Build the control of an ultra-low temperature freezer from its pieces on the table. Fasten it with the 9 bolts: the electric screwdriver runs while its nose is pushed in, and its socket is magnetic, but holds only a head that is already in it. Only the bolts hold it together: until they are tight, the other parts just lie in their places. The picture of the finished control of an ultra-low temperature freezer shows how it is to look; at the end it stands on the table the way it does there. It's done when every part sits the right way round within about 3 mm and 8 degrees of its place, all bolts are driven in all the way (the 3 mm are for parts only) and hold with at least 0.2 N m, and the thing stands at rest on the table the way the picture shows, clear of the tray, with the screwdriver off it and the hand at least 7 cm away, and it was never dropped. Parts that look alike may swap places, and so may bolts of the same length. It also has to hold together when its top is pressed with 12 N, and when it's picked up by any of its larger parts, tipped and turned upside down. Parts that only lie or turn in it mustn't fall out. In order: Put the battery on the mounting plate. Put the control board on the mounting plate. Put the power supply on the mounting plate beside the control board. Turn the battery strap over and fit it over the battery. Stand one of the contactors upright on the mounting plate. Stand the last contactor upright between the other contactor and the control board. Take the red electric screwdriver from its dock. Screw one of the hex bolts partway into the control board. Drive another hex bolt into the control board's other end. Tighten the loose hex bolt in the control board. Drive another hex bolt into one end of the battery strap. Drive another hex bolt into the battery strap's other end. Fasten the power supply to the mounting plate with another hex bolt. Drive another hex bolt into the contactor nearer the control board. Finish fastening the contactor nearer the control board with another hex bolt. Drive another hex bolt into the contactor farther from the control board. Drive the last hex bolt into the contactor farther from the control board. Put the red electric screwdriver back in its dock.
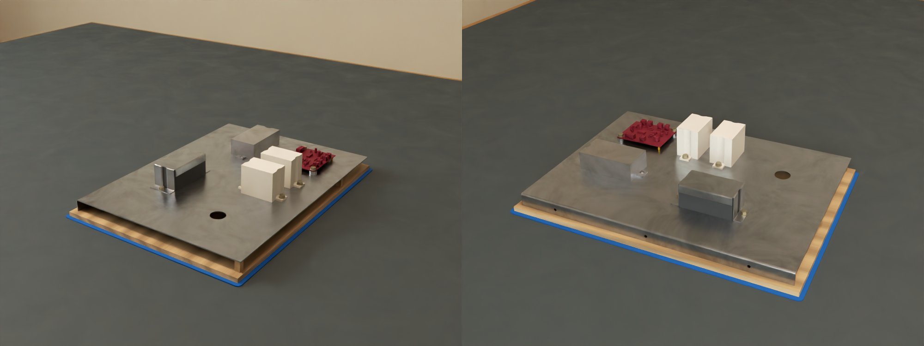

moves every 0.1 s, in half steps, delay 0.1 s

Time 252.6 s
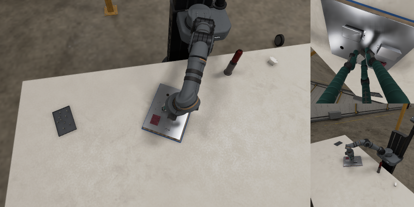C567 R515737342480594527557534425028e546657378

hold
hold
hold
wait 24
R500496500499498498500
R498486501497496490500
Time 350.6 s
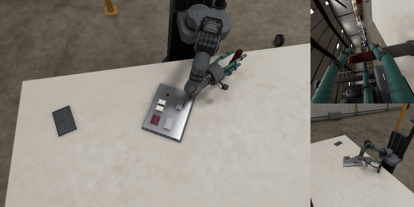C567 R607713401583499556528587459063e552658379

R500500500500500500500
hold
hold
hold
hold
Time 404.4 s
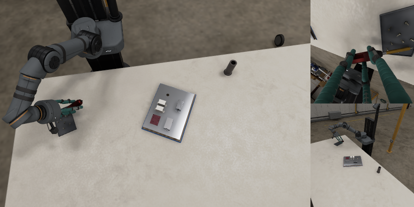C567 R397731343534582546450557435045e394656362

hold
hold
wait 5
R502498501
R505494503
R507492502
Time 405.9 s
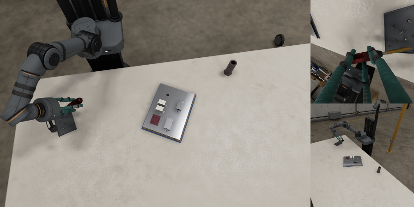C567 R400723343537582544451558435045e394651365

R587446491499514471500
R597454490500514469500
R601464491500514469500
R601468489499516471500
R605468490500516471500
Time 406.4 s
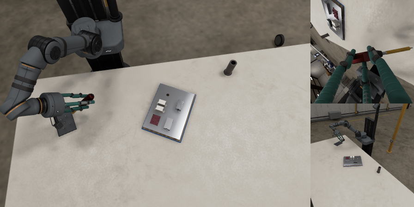C567 R424711341563569537460569440045e400648368

R607470490500514471500
R607474490500512471500
R607476490500514471500
R605478490500514471500e540516512
R605480490502512470500
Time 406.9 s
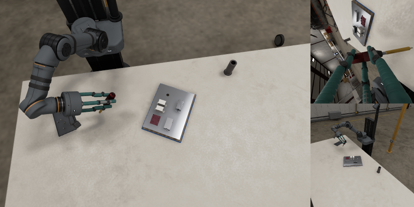C567 R453704338583548528473579445045e410649371

R607480490502512468500
R605482488502512468500
R603486489502512468500
R601490489504512468500
R593494491504512468500
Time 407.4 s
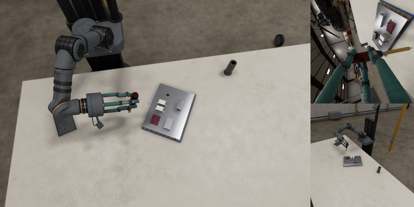C567 R481699335596521519492585448045e422655371

R577498492505510472500
R550512495503508479500
R529524499502506485500
R510526499
R502520501
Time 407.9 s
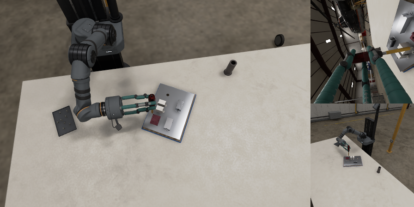C567 R497702334599500513507587451045e428663368

R500512500
R498508501
hold
R498502501
hold
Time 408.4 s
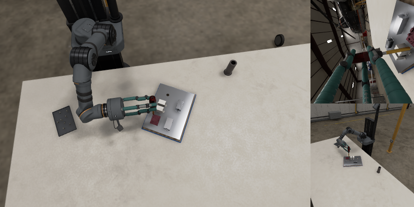C567 R497705334599500513506587451045e427664367

R500500500
hold
hold
hold
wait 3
R500500500499500498500
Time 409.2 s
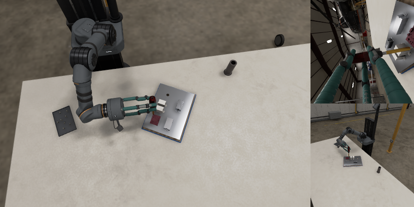C567 R497705334599500513506587451045e427664367

hold
hold
hold
hold
hold
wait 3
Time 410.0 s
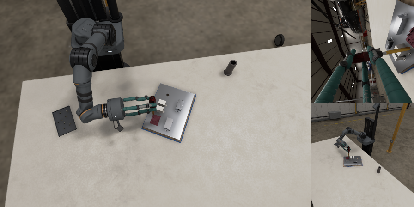C567 R497705334599499513507587450045e427665367

hold
hold
hold
hold
hold
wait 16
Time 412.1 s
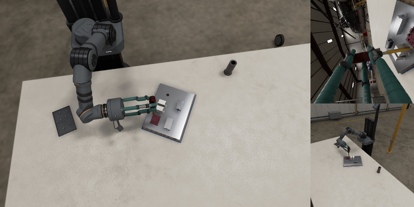C567 R497705334599499513507587450045e427665367

hold
hold
hold
hold
hold
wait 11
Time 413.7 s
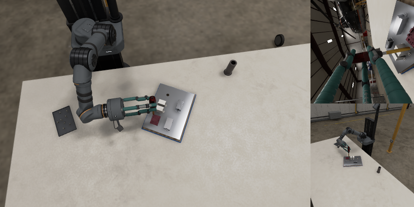C567 R497705334599499513507587450045e427665367

hold
hold
hold
hold
hold
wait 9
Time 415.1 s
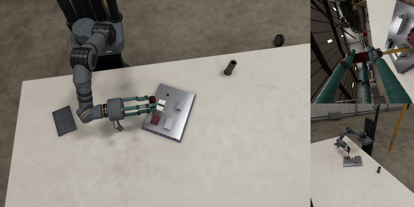C567 R497705334599499513507587450045e427665367

hold
hold
hold
hold
hold
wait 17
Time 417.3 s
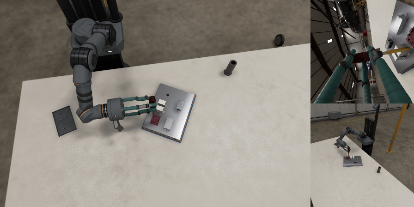C567 R497705334599499513507587450045e427665367

hold
hold
hold
hold
hold
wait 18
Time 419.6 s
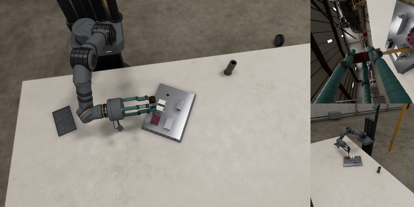C567 R497705334599499513507587450045e427665367

hold
hold
hold
hold
hold
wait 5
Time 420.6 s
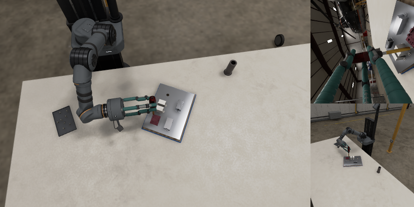C567 R497705334599499513507587450045e427665367

hold
hold
hold
hold
hold
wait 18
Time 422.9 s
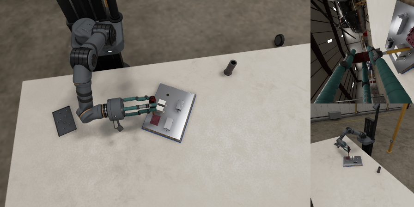C567 R497705334599499513507587450045e427665367

hold
hold
hold
hold
hold
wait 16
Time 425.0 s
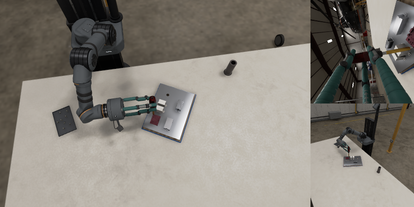C567 R497705334599499513507587450045e427665367

hold
hold
hold
hold
hold
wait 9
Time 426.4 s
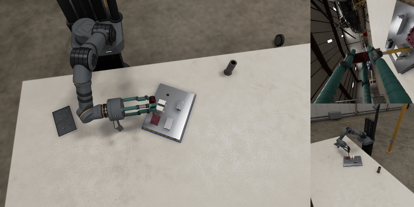C567 R497705334599499513507587450045e427665367

hold
hold
hold
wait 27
R500500500
R500502500
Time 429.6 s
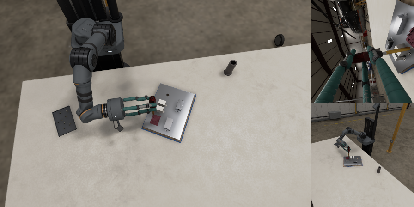C567 R497705334599499513507587450045e427665367

hold
R501502502
hold
R500502500
hold
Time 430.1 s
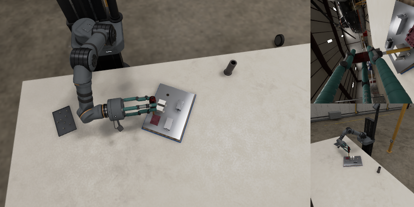C567 R497706334599499513507587450045e428665367

R500502500
R500502500
R500502500
hold
R500502500
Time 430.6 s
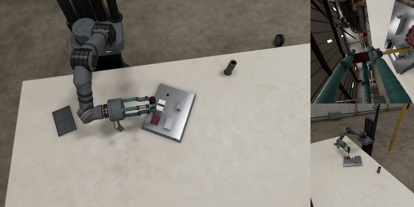C567 R497707334599499513507587450045e427666366

hold
Re503506503
R498500501
R501502502
R500504500
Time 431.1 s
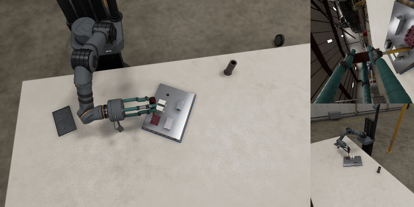C567 R497707334599499513507587450045e428666367

hold
hold
R498500501
hold
hold
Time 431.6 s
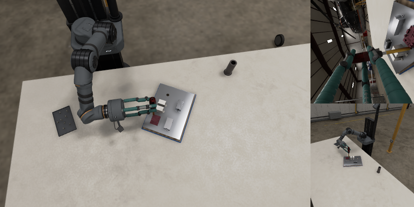C567 R497708334599499513507587450045e428667367

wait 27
R500502500
R500504500
R500506500
R501510502
R501510502
R501510502
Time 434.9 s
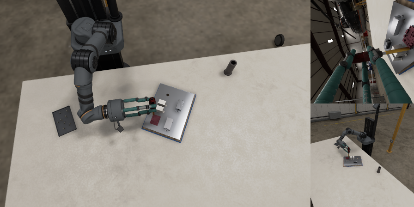C567 R496708334599499512507586450045e428668366

hold
hold
R500508500
hold
hold
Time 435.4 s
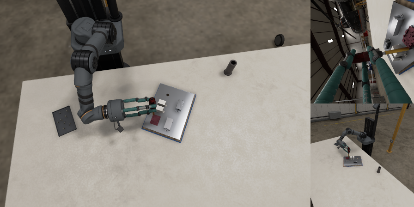C567 R496709334599498512508587450045e427668366

R502508501
hold
hold
hold
hold
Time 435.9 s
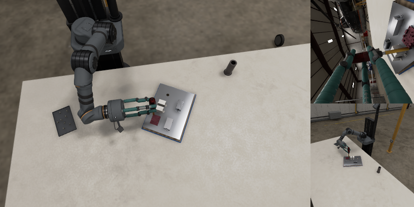C567 R496709334599499512507587450045e428668366

R502508501
hold
hold
hold
R501508504
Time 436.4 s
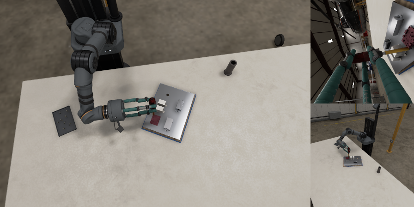C567 R496709334599499512507587450045e428668366

hold
R502506501
R502502501
R501500502
R501498502
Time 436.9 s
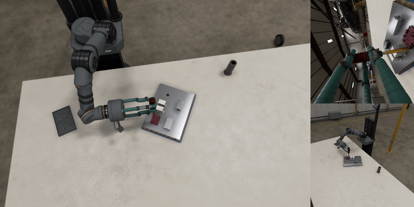C567 R496708334599499513507586450045e428667366

R501498502
R501498502
R501496502
R500492500
R500486500
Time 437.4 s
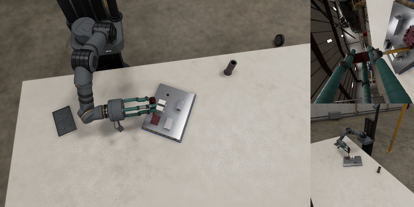C567 R497708334599500513507586450045e428667367

R500480500
R500482500
R500486500
R500490500
hold
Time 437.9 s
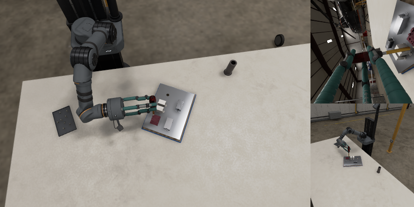C567 R497704334599500513507587450045e428664368

R500496500
hold
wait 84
R498492501
R494478500502500501500
R478470496506500507500
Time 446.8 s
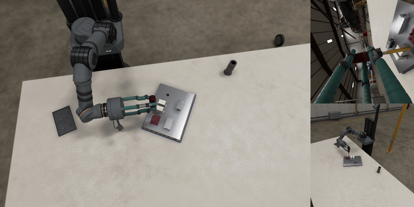C567 R497703334599499513507587450045e428664368

R449478489514502513500
R423490482521504517500
R404502480524506518500
R397506480524506518500e442490501
R397508480524508518500
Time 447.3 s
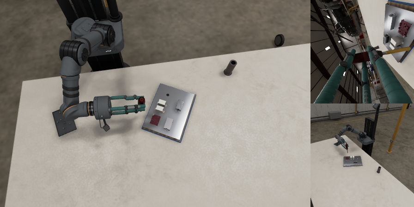C567 R479700331599512510492593465045e416656370

R399508478521508517500
R399510478521508517500
R397512478521508515500
R399512480519510516500
R399514480519512516500
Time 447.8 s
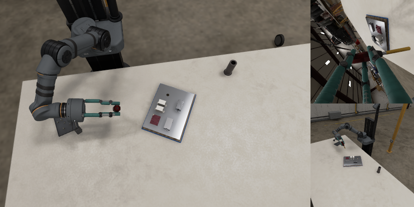C567 R454702325597525507476596484045e403656368

R399516480519512516500
R399518480518512514500e442518491
R401520479518514514500
R401520479518514514500
R399522480518514514500
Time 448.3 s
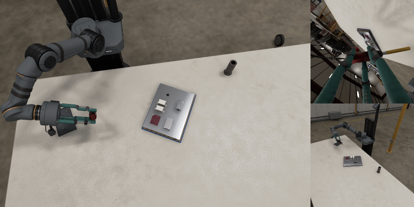C567 R424708319592539501461592506045e384660365

R397524480516516514500
R401526479516518514500
R401530479516518514500
R403534479516518514500
R408538481516520512500
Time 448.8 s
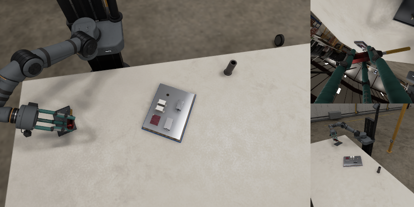C567 R397715314586552496451583527045e367666362

R421540482513520511500
R436544486513518511500
R456546489511514510500
R474544495506510507500e491532498
R489532497
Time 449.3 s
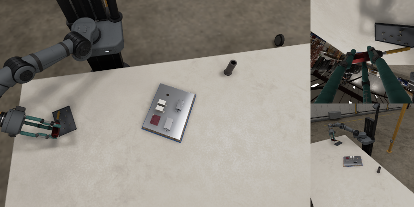C567 R379727310579560491449574544045e358675361

R499520498
R500512500
R501508502
hold
R500500500
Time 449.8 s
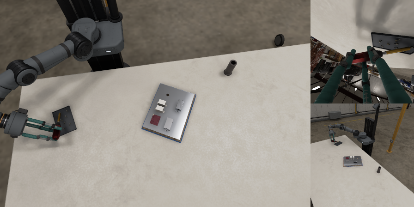C567 R379732310579561490449574544045e358678361

hold
hold
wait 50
R499500502
R499502504
R499504504
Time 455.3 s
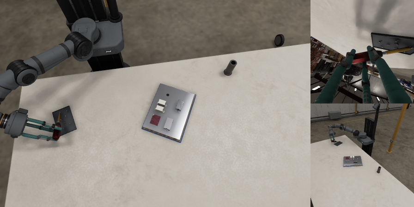C567 R379732310579561490449574544045e358678361

hold
hold
R499500502
R497502505
R498500507
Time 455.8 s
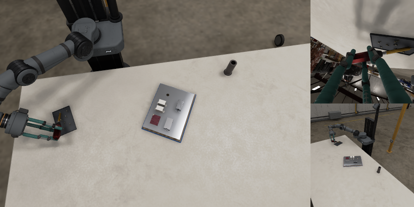C567 R378733310579561490449573545045e358678361

R496500507
R496500509
R497500511
R497500511
R496498509
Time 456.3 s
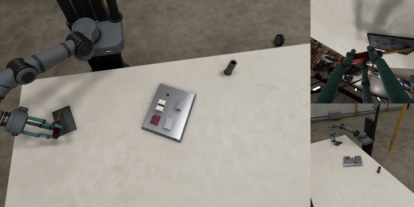C567 R378733313578561490449573545045e358676363

R498498507
R499500504497504505500
R499500502495508514500
R499500502493512521500
R497500503494512522500
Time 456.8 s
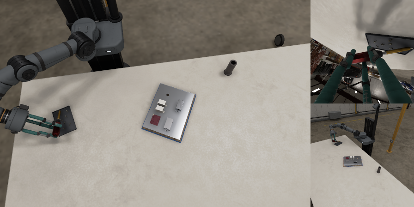C567 R377733314574566485446571545045e364672367

R497500503496508516500
R497500503
hold
hold
hold
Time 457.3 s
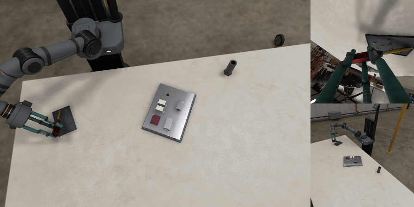C567 R377732314567571480443567547045e368669369

hold
hold
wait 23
R498500501
R499498498
R501494496
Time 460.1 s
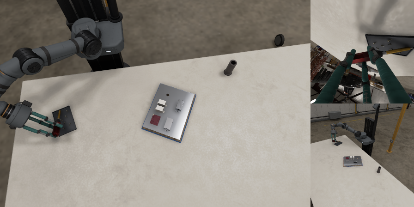C567 R377732314567571480442567547045e368669369

R500490494498500501500
R501490496
hold
hold
hold
hold
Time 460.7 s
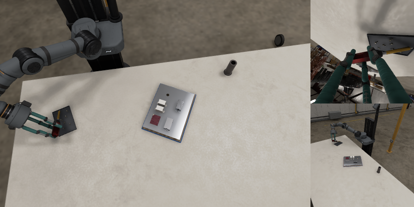C567 R377731313567572479442567546045e368668369

hold
hold
hold
hold
hold
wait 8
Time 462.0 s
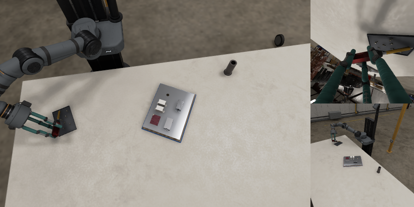C567 R377731313567572479442567546045e368668369

hold
hold
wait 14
R501498498
R503496495
R503492495
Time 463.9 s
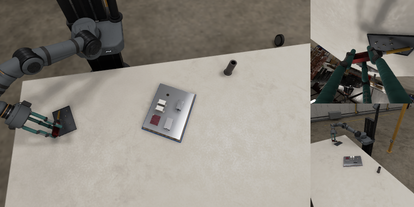C567 R377731313567572479442567546045e368669369

R501488498
R502474499500498500500
R506460500
R529448500497490495500
R555444504491482490500
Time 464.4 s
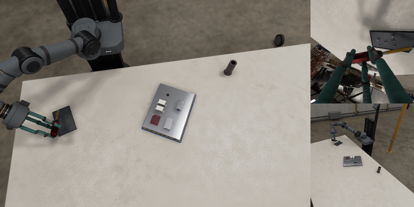C567 R379724312567571480441567545045e369665369

R576450504490476486500
R591458507488476485500
R597464507488476485500
R598466509488478485500
R598470509488478485500e549496497
